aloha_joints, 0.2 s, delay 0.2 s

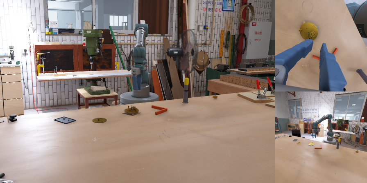R joints 27 11 108 0 61 -61, 442 -212 164, 0 0 -100, -56 83 0, 26. Torso joints 5. Base. Camera 2067 -943 534, -89 40 -22, 41 91 1
[0.473, 0.191, 1.892, 0.002, 1.057, -1.068, 0.29, 0.005, 0.000, 0.000, 0.000]

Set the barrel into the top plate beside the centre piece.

[0.294, 0.127, 1.836, 0.015, 1.190, -0.884, 0.32, 0.005, 0.000, 0.000, 0.000]
